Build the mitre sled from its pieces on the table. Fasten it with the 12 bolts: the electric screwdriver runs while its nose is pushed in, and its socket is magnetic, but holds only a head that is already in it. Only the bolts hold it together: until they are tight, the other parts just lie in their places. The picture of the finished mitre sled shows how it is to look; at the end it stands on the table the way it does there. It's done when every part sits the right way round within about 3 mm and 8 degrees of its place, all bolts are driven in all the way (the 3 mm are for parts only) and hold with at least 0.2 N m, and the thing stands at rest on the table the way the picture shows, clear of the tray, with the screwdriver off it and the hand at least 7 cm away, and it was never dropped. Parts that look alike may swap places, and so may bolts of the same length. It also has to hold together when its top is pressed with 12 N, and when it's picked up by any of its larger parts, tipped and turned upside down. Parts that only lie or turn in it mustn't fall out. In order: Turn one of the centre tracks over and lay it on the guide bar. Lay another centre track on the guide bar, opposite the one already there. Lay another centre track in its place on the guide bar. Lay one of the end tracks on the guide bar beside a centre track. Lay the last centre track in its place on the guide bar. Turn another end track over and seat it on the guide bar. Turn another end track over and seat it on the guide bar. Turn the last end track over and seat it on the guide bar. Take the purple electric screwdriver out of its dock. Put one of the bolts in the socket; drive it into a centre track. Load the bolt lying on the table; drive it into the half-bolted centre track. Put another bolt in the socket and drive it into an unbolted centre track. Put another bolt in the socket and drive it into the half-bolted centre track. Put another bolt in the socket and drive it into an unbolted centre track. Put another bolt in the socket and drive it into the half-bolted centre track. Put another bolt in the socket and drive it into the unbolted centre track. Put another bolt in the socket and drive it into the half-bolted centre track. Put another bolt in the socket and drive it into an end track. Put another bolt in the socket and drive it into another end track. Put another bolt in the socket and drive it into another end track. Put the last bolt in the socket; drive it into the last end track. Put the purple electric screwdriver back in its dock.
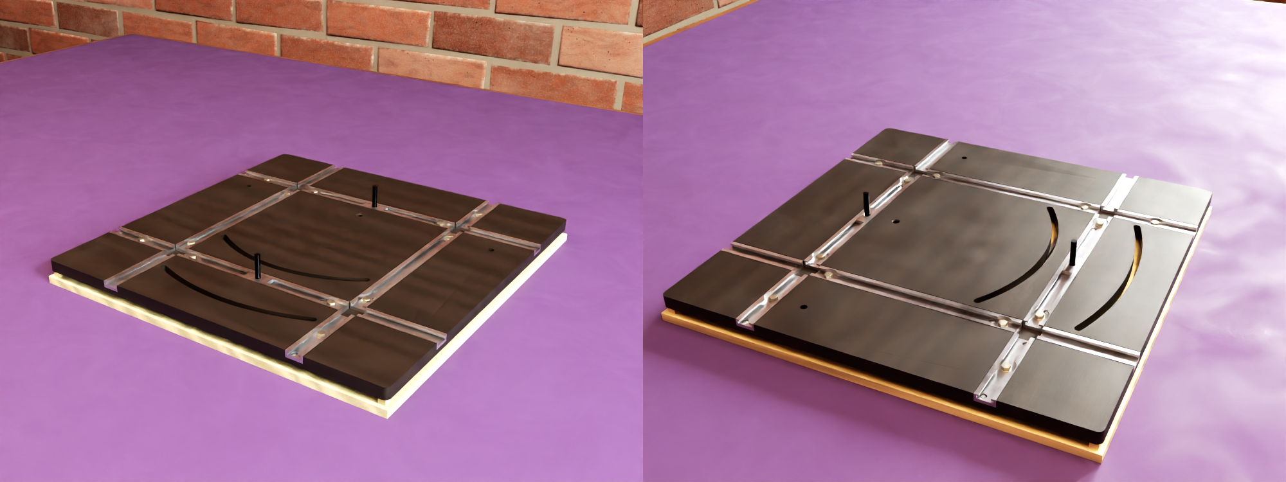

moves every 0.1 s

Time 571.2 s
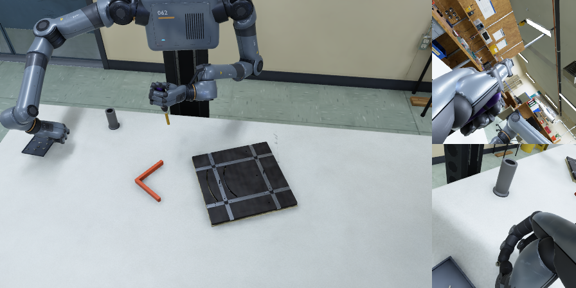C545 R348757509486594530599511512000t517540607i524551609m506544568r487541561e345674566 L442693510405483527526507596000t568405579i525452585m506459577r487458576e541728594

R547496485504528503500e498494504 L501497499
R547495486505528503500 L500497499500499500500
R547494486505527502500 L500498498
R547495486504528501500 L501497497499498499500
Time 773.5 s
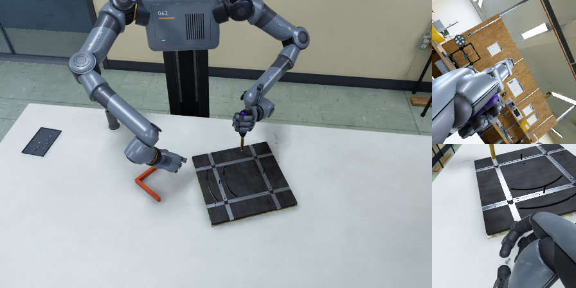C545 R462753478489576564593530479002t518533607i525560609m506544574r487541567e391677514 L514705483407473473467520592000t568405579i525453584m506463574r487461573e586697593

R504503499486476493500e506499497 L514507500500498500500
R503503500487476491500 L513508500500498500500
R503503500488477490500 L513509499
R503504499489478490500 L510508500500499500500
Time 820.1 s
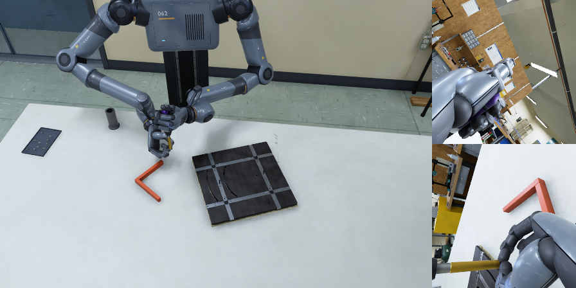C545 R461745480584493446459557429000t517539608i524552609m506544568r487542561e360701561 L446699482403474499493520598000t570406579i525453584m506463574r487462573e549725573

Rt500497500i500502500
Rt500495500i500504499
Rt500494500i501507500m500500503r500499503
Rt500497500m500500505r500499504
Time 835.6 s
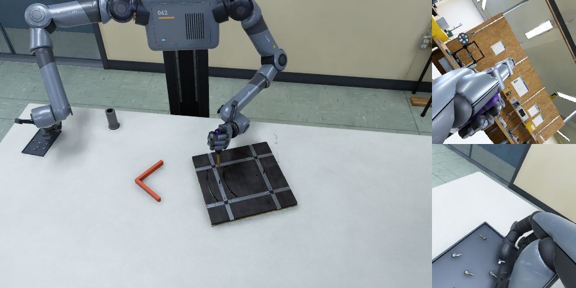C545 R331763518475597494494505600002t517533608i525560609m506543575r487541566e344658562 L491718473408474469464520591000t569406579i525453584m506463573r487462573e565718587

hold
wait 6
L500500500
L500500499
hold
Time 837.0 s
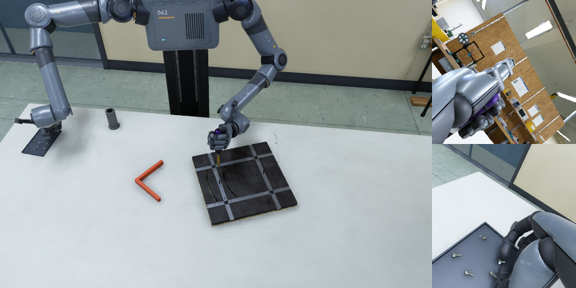C545 R331762518475597494494505600002t517533608i525560609m506543575r487541566e344658562 L491718474408474469464520591000t569406579i525453584m506463573r487462573e565718587

L498500500
L499500499
L501500499
hold
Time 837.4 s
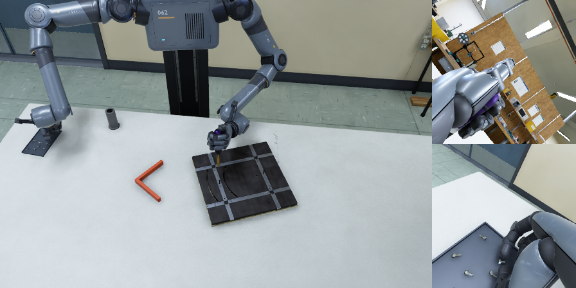C545 R331763518475597494494505600002t517533608i525560609m506543575r487541566e344658562 L491719473408474470464520591000t569406579i525453584m506463573r487462573e565718586

hold
hold
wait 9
L500502501
L500504501
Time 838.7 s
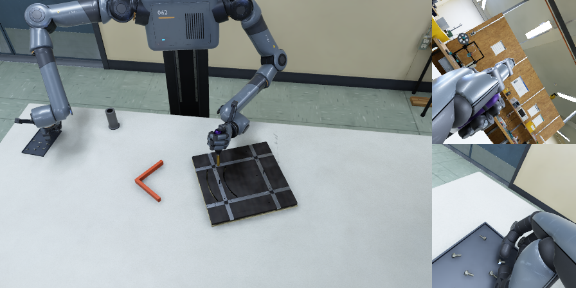C545 R331762518475597494494505600002t517533608i525560609m506543575r487541566e344658562 L491719474408474470464520591000t569406579i525453584m506463573r487462573e565718586

L501505501
L501505500
L501505500
hold
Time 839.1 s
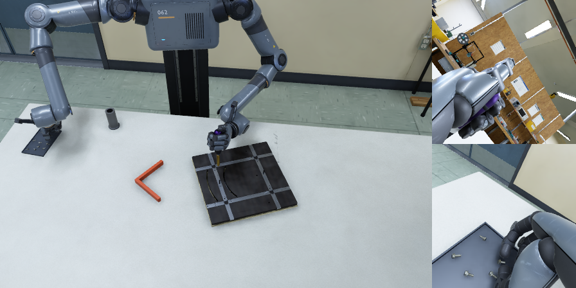C545 R331762519475597494494505600002t517533608i525560609m506543575r487541566e344658562 L491719474408475470464520591000t569406579i525453584m506463573r487462573e565718586

L501505501
hold
L502505500
hold
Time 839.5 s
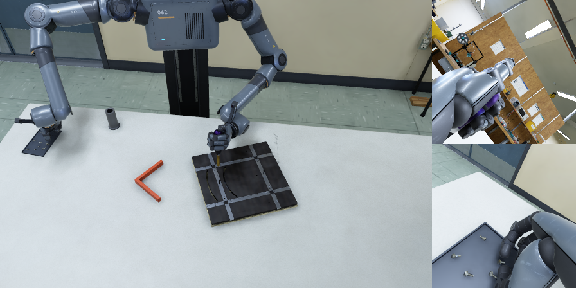C545 R331763519475597494494505600002t517533608i525560609m506543575r487541566e344658562 L491720474408475470464520591000t570406579i525453584m506463573r487462573e565718586

L501505500
L501506500
L502506499502500500500
L502505499503500500500
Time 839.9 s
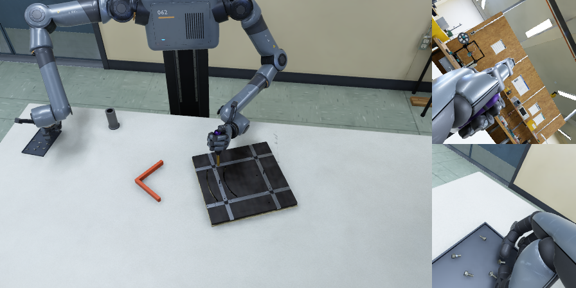C545 R331763519475597494494505600002t517533608i525560609m506543575r487541566e344658562 L491720474408476469465519592000t570406579i525453584m506463574r487461573e565718587

L501505499503499500500
L501506500503499500500m500499496
hold
L502506501502500500500
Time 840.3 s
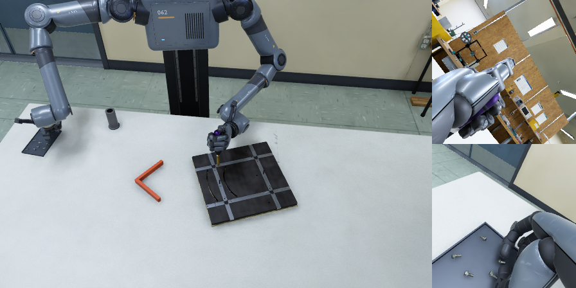C545 R331763519475597494494505600002t517533608i525560609m506543575r487541566e344658562 L490720474408477469464518592000t570406579i525453584m506463574r487461573e564718587

hold
hold
hold
hold
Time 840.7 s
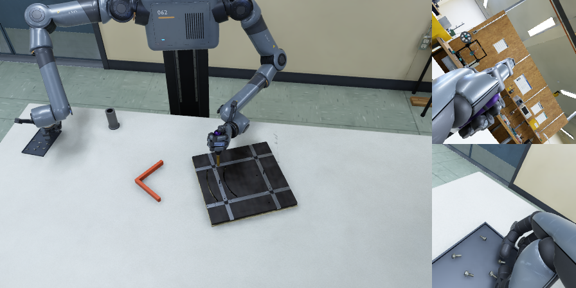C545 R331763519475597494494505600002t517533608i525560609m506543575r487541566e344658562 L490720474408477469464518592000t570406579i525453584m506463574r487461573e565718587

Le497502503
L502506500
hold
L501506500
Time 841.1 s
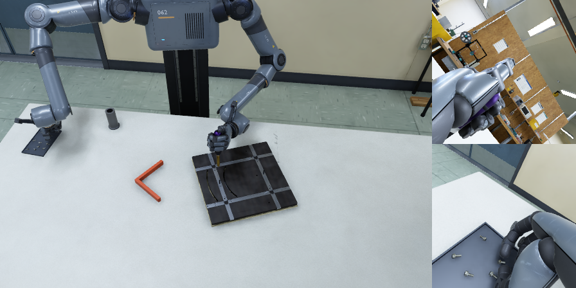C545 R331762519475597494494505600002t517533608i525560609m506543575r487541566e344658562 L490721473408477469464518592000t570406579i525453584m506463574r487461573e564719587

hold
L502507501
hold
hold
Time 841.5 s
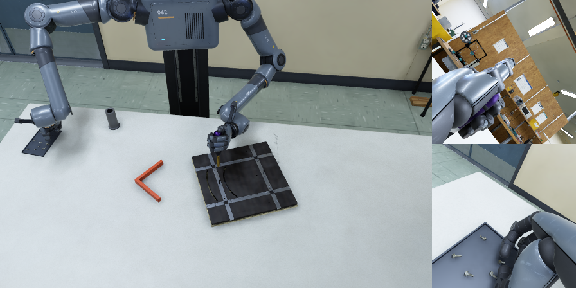C545 R331762519475597494494505600002t517533608i525560609m506543575r487541566e344658562 L490721474408477469464518592000t570406579i525453584m506463574r487461573e564719587

hold
hold
hold
hold
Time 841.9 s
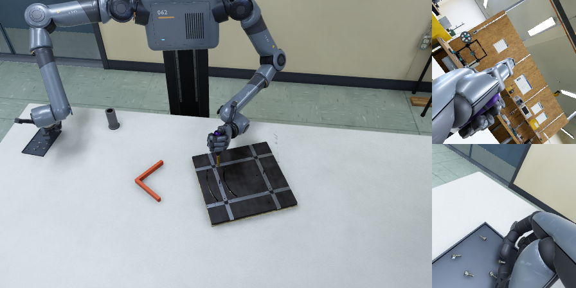C545 R331763519475597494494505600002t517533608i525560609m506543575r487541566e344658562 L490721474408477469464518592000t570406579i525453584m506463574r487461573e564719587

L502507500
hold
hold
hold
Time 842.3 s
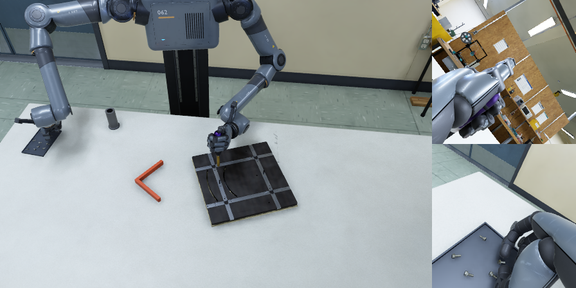C545 R331762519475597494494505600002t517533608i525560609m506543575r487541566e344658562 L491721473408477468464518591000t570407579i525452584m506462574r487461574e564719587

Li500500498m500499499r500499499
hold
Li500501497m500499496r500500497
Li500500498m500499499r500499499
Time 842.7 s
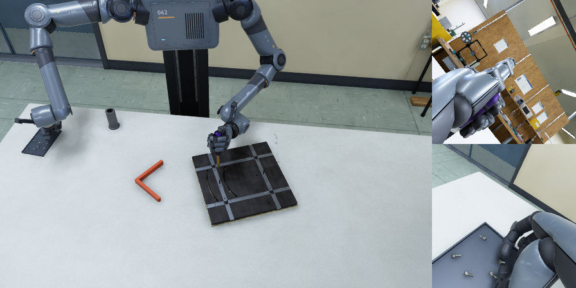C545 R331762519475597494494505600002t517533608i525560609m506543575r487541566e344658562 L491721473408478468464518592000t570407579i525452584m506462575r487461574e564719587

hold
Li500502497m500499496r500500497
Li500500498m500499499r500499499
hold
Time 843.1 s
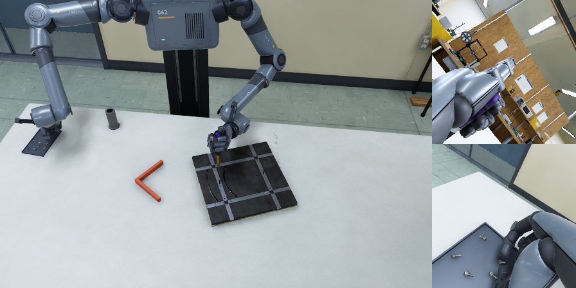C545 R331762519475597494494505600002t517533608i525560609m506543575r487541566e344658562 L491721473408478469464518592000t570407579i525452585m506462576r487460575e564719587

Li500502497m500499496r500500497
Li500500498m500499498r500500498
L501506501502500502500m500499499r500499499
Li500502497m500500496r500500497
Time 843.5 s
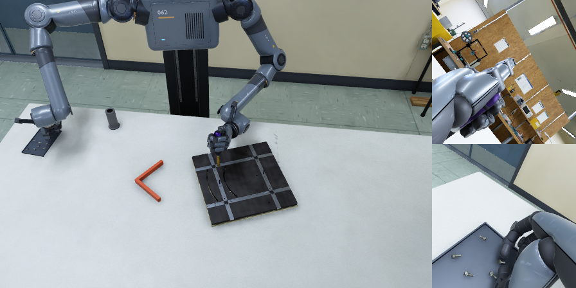C545 R331762519475597494494505600002t517533608i525560609m506543575r487541566e344658562 L491721474408478469464518592000t570407579i525451585m506462576r487460575e564718588

Lm500500493r500501494
hold
hold
hold
Lr500500496
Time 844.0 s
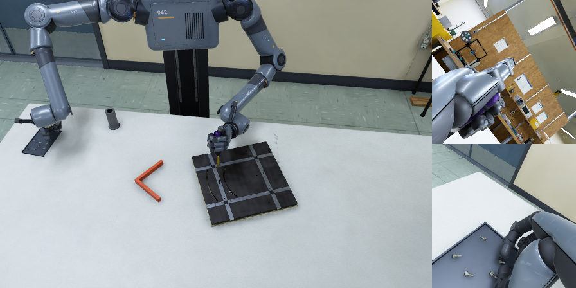C545 R331762519475597494494505600002t517533608i525560609m506543575r487541566e344658562 L491721474408477469464518592000t570407579i525453584m506463574r487461573e564718587

Lm500499496
hold
hold
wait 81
R501501500500501500500
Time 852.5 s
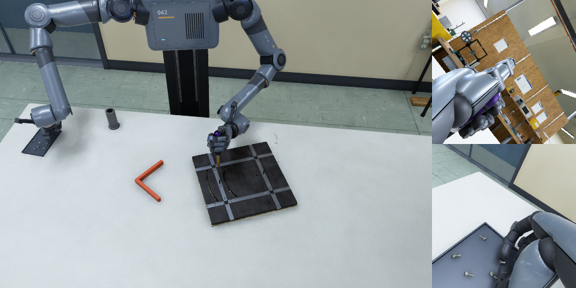C545 R331762519475597494495505600002t517533608i525560609m506543575r487541566e344658562 L491721474408477469464518592000t570407579i525453584m506463574r487461573e564718587

R501502502500502500500
R501502503500502500500
R501502504500503500500
R501503504500503500500
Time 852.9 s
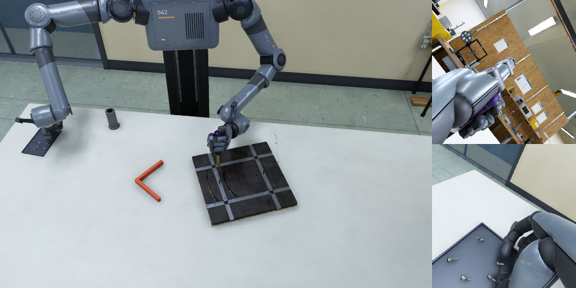C545 R331764520475597495499505600002t517533608i525560609m506543575r487541566e344658562 L491721474408477469464518592000t570407579i525453584m506463574r487461573e564718587

R501504503500503500500
R502504502
R501505501500501500500
R500505500
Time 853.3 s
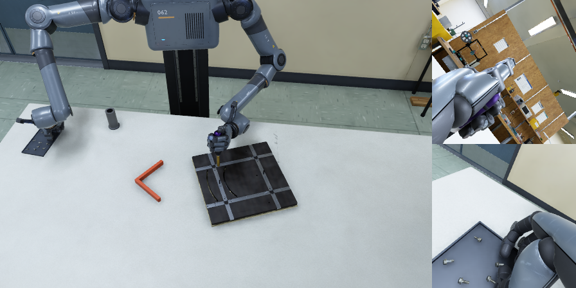C545 R331766521475597495501505600002t517533608i525560609m506543575r487541566e344659562 L491721474408477469464518592000t570407579i525453584m506463574r487461573e564718587

R500505499
R500505499
R501504499
R501500500
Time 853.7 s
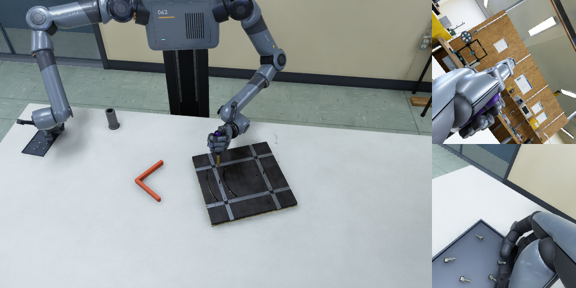C545 R331767521475597495501505600001t517534607i525559609m506543575r487541566e344660561 L491721474408477469464518592000t570407579i525453584m506463574r487461573e564718587

hold
R500500499t500499500
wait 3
Rt500504500i499496500
Rt500505500i499495500
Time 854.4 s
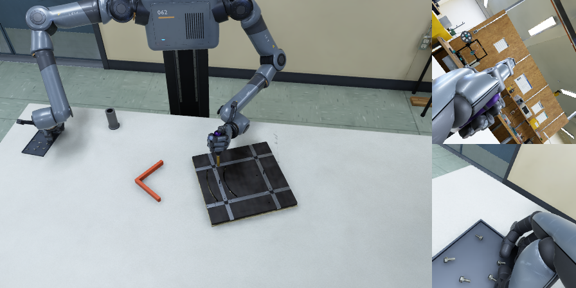C545 R331767521475597495501505600002t517533607i525559609m506543575r487541566e344660562 L491721474408477469464518592000t570407579i525453584m506463574r487461573e564718587

hold
Rt500504500i499495500
Ri499495500
Rt500503500
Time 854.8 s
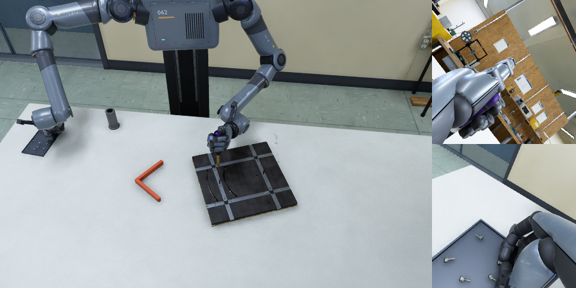C545 R331767521475597495501505600000t517539607i524552609m506543575r487541566e344660562 L491721474408477469464518592000t570407579i525453584m506463574r487461573e564718587

Rt500503500
Rt501500500i500499499
Rt501502498i500496497m500500499r500500499
Rm500500497r500500497
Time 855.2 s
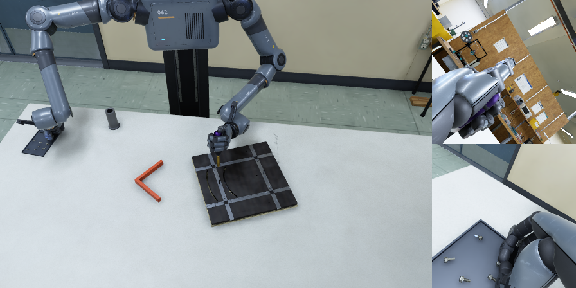C545 R331767521475597495501505600000t517539607i524551609m506544575r487541566e344660562 L491721474408477469464518592000t570407579i525453584m506463574r487461573e564718587

Rt501503498
Ri500496498m500500497r500500497
Rm500500497r500500497
Rm500500497
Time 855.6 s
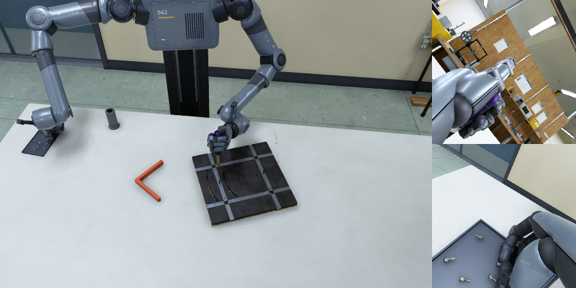C545 R331767521475597495501505600000t517539607i524550609m506544571r487541562e344660562 L491721474408477469464518592000t570407579i525453584m506463574r487461573e564718587

Rt501503499m500500497r500501498
hold
hold
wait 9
R500498500 L501506500
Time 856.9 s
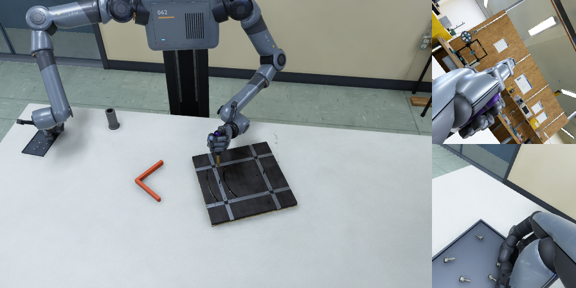C545 R331767521475597495501505600000t517539607i524550609m506544568r487542561e344660562 L491721474408477469464518592000t570407579i525453584m506463574r487461573e564718587

R500497500
R501494499 L502505500
R502491499500502501500
R506489498500505502500 L501503501
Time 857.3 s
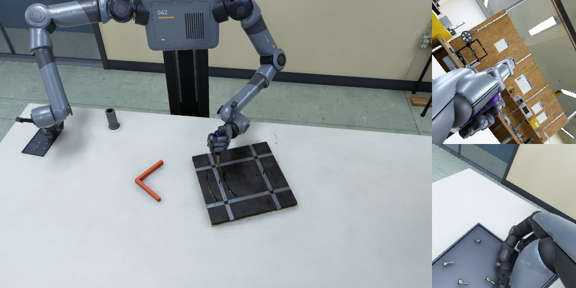C545 R332764521474596496503505600000t517539607i524550609m506544568r487542561e344658562 L491721473408477469464518592000t570407579i525453584m506463574r487461573e564718587

R511488496499509502500 L501502501
R517490493497514504500 L502501500
R522493492497518506500 L501499500
R527495491497522507500 L501495501
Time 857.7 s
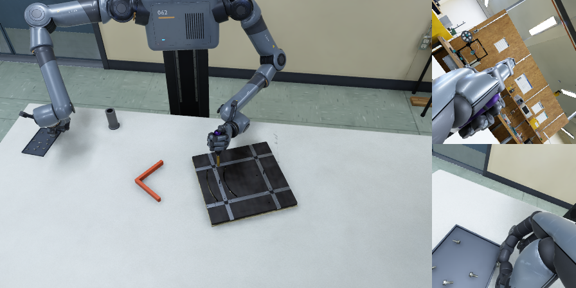C545 R340760518467594499525510596000t517539607i524550609m506544568r487542561e344657561 L491720473408477469464517592000t570407579i525453584m506463574r487461573e564719588

R531496489497525509500 L501491501
R532497489498527510500 L500486501
R532497490499527509500 L498485501
R531496489500527509500 L496485501500501499500
